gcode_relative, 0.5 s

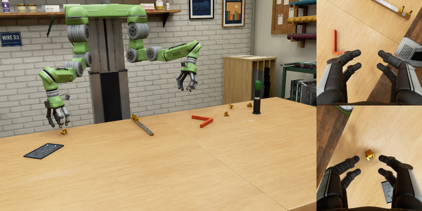R 496 -383 821, 4 8 -100, 82 56 7, 45, tips 19 -30 146, 18 30 146, -18 31 146, -18 -30 146. L 506 335 931, 21 -37 -91, -87 -50 0, 40, tips 18 28 146, 18 -28 146, -18 -28 146, -18 28 146. Base. Camera 1951 -372 1242, -91 34 -25, 36 93 -5

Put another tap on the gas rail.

T1 G91 G1 X5.4 Y1.5 Z-0.4 A-1.4 B3.8 C-45.9 S44.7
T2 G91 G1 X0.0 Y0.0 Z0.0 A0.0 B0.0 C0.0 S39.8
